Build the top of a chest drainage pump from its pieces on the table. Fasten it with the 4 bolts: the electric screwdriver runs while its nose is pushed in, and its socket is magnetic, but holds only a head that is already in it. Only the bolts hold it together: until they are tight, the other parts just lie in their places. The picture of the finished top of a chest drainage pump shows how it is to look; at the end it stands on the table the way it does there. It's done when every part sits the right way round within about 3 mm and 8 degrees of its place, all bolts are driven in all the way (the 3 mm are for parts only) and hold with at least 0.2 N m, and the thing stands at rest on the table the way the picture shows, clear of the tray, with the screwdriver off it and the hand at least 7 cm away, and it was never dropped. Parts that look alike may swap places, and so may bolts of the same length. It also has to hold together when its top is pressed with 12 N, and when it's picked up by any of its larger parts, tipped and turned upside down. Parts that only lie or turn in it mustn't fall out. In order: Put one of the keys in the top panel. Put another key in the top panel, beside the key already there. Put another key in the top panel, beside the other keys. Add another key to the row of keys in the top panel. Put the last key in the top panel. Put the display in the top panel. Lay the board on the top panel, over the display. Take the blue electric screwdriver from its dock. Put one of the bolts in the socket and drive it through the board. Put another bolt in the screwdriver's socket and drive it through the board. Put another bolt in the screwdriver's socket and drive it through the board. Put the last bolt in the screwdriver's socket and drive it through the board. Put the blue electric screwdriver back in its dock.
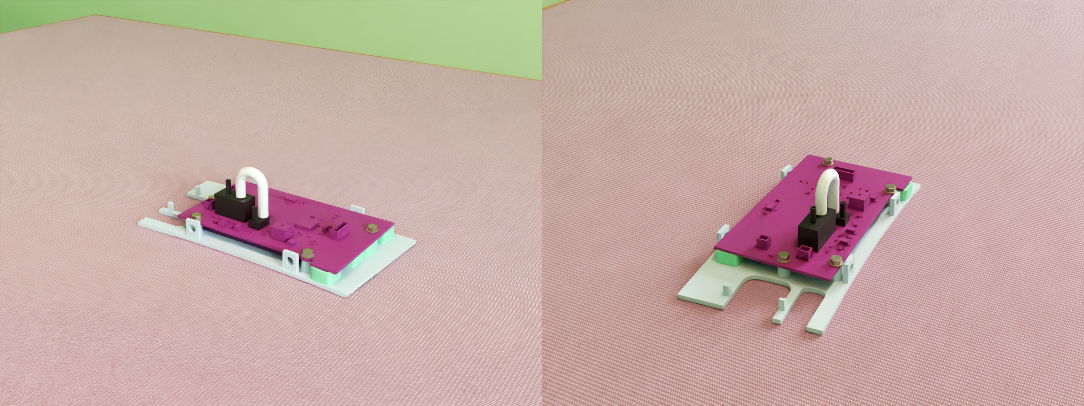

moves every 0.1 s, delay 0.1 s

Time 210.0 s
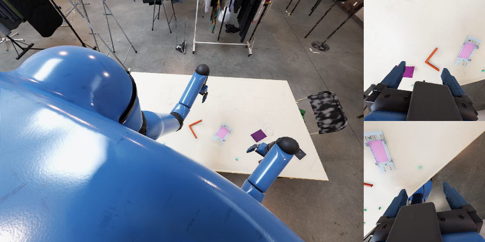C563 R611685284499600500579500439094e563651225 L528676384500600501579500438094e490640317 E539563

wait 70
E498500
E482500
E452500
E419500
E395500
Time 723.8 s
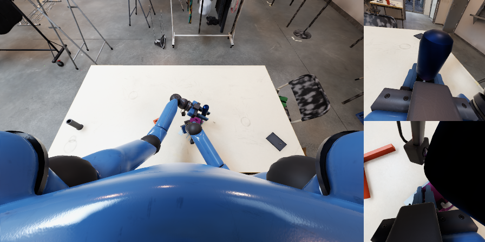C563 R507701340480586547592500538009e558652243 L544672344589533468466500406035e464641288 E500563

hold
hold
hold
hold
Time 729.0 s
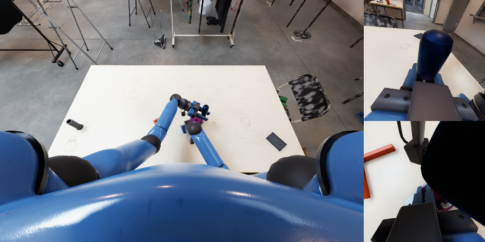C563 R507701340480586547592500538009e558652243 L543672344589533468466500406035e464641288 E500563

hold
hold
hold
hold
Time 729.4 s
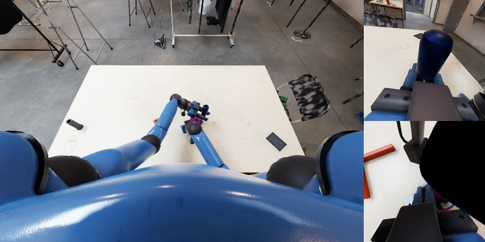C563 R507701340480586547592500538009e558652243 L543672344589533468466500406035e464641288 E500563

hold
hold
hold
hold
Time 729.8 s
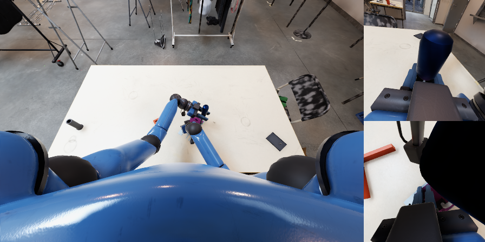C563 R507701340480586547592500538009e558652243 L543672344589533468466500406035e464641288 E500563

hold
hold
hold
hold
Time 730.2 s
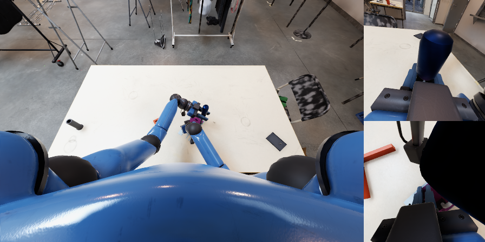C563 R507701340480586547592500538009e558652243 L543672344589533468466500406035e464641288 E500563

hold
hold
hold
hold
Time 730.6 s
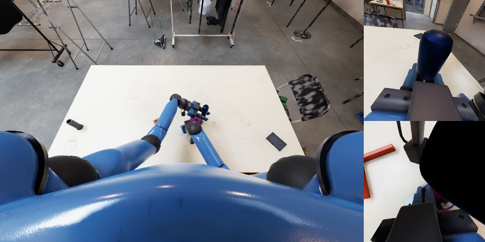C563 R507701340480586547592500538009e558652243 L543672344589533468466500406035e464641288 E500563

hold
hold
hold
hold
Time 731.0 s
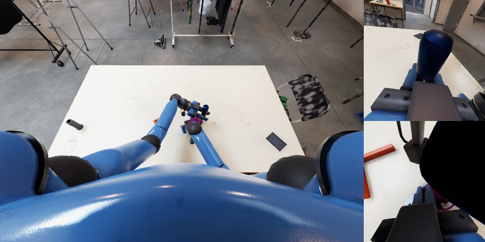C563 R507701340480586547592500538009e558652243 L543672344589533468466500406035e464641288 E500563

hold
hold
hold
hold
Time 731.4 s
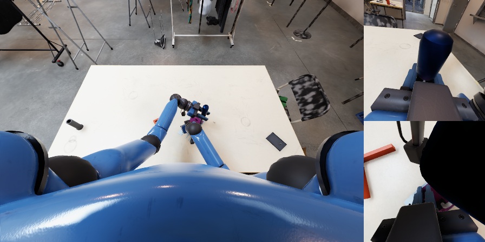C563 R507701340480586547592500538009e558652243 L543672344589533468466500406035e464641288 E500563

hold
hold
hold
hold
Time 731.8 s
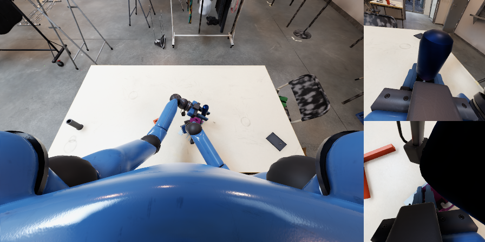C563 R507701340480586547592500538009e558652243 L543672344589533468466500406035e464641288 E500563

hold
hold
hold
hold
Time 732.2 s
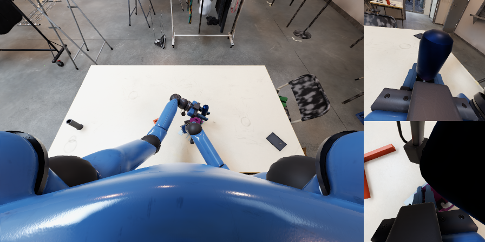C563 R507701340480586547592500538009e558652243 L543672344589533468466500406035e464641288 E500563

hold
hold
hold
hold
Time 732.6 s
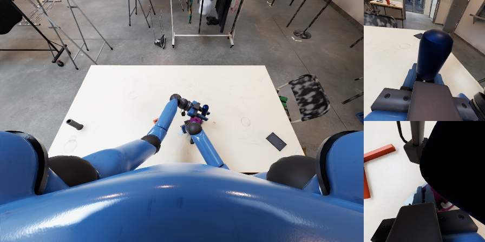C563 R507701340480586547592500538009e558652243 L543672344589533468466500406035e464641288 E500563

hold
hold
hold
hold
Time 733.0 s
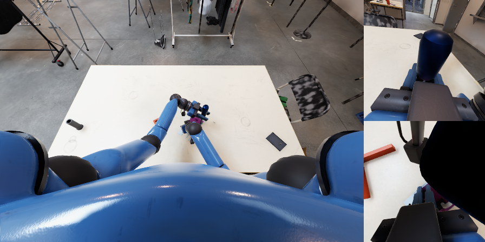C563 R507701340480586547592500538009e558652243 L543672344589533468466500406035e464641288 E500563

hold
hold
hold
hold
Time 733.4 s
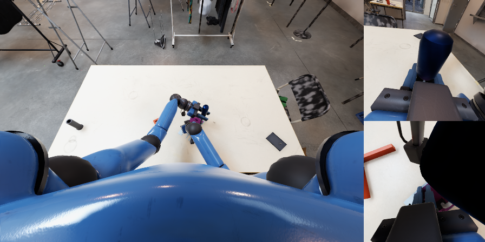C563 R507701340480586547592500538009e558652243 L543672344589533468466500406035e464641288 E500563

hold
hold
hold
hold
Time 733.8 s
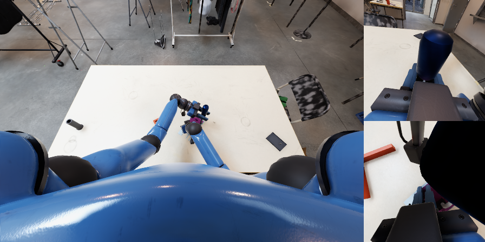C563 R507701340480586547592500538009e558652243 L543672344589533468466500406035e464641288 E500563

hold
hold
hold
hold
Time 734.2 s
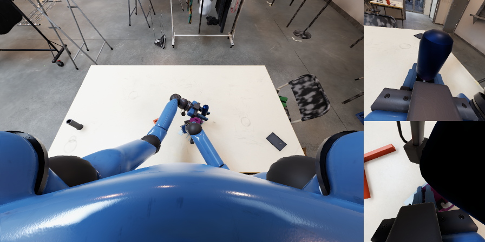C563 R507701340480586547592500538009e558652243 L543672344589533468466500406035e464641288 E500563

hold
hold
hold
hold
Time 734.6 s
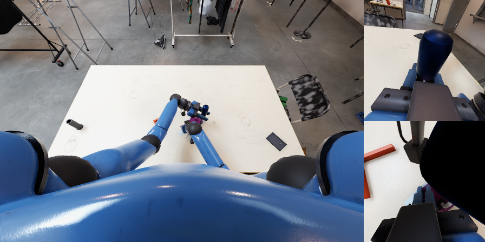C563 R507701340480586547592500538009e558652243 L543672344589533468466500406035e464641288 E500563

hold
hold
hold
hold
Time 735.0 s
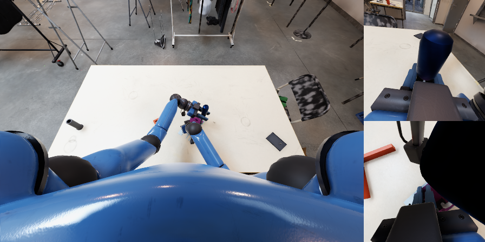C563 R507701340480586547592500538009e558652243 L543672344589533468466500406035e464641288 E500563

hold
hold
hold
hold
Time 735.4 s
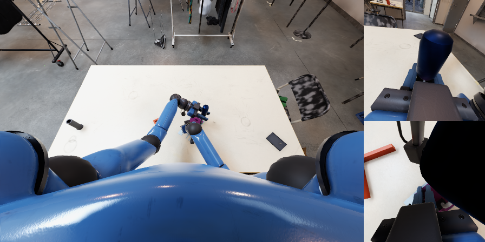C563 R507701340480586547592500538009e558652243 L543672344589533468466500406035e464641288 E500563

hold
hold
hold
hold
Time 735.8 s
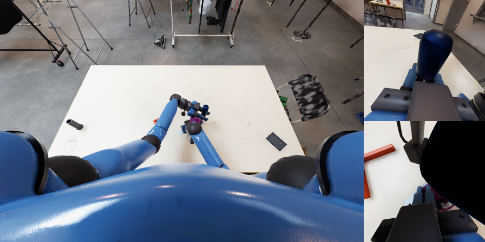C563 R507701340480586547592500538009e558652243 L543672344589533468466500406035e464641288 E500563

hold
hold
hold
hold
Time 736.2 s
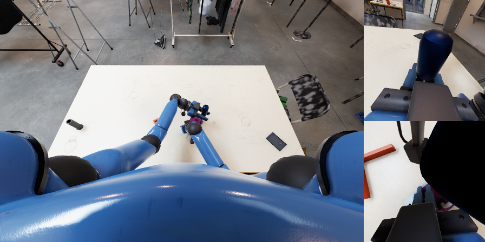C563 R507701340480586547592500538009e558652243 L543672344589533468466500406035e464641288 E500563

hold
hold
hold
hold
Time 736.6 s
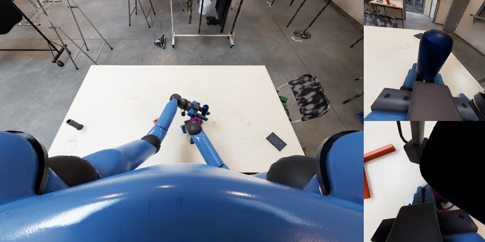C563 R507701340480586547592500538009e558652243 L543672344589533468466500406035e464641288 E500563

hold
hold
hold
hold
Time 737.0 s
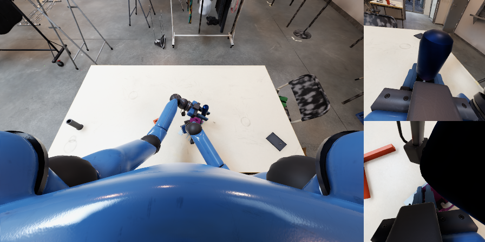C563 R507701340480586547592500538009e558652243 L543672344589533468466500406035e464641288 E500563

hold
hold
hold
hold
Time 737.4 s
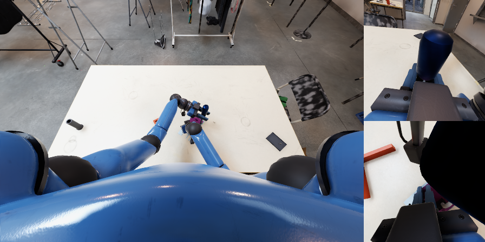C563 R507701340480586547592500538009e558652243 L543672344589533468466500406035e464641288 E500563

hold
hold
hold
hold
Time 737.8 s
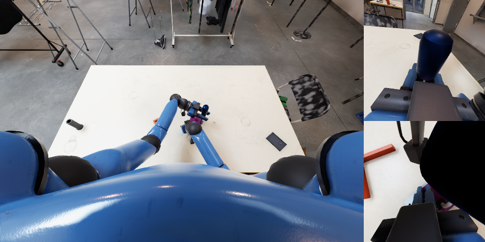C563 R507701340480586547592500538009e558652243 L543672344589533468466500406035e464641288 E500563

hold
hold
hold
hold
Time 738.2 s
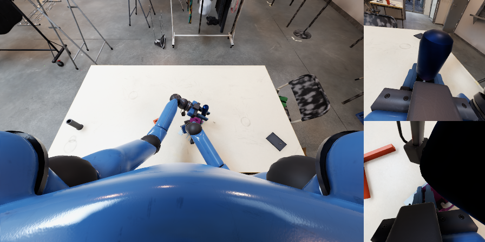C563 R507701340480586547592500538009e558652243 L543672344589533468466500406035e464641288 E500563

hold
hold
hold
hold
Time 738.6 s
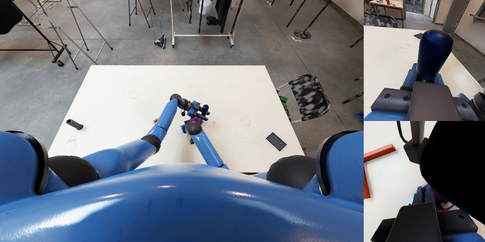C563 R507701340480586547592500538009e558652243 L543672344589533468466500406035e464641288 E500563

hold
hold
hold
hold
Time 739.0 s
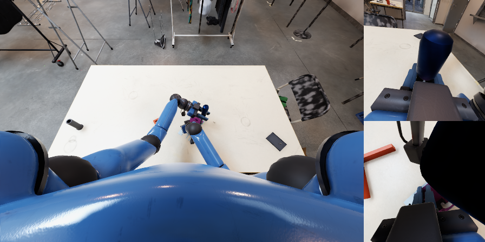C563 R507701340480586547592500538009e558652243 L543672344589533468466500406035e464641288 E500563

hold
hold
hold
hold
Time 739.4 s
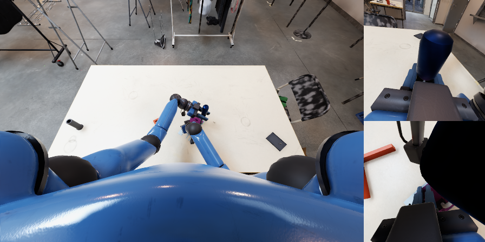C563 R507701340480586547592500538009e558652243 L543672344589533468466500406035e464641288 E500563

hold
hold
hold
hold
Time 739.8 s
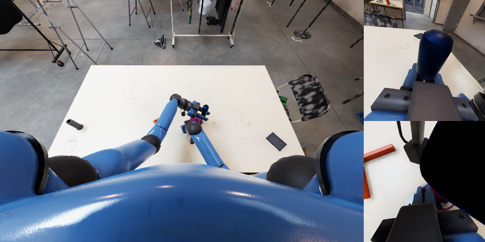C563 R507701340480586547592500538009e558652243 L543672344589533468466500406035e464641288 E500563

hold
hold
L500501500
L500499500
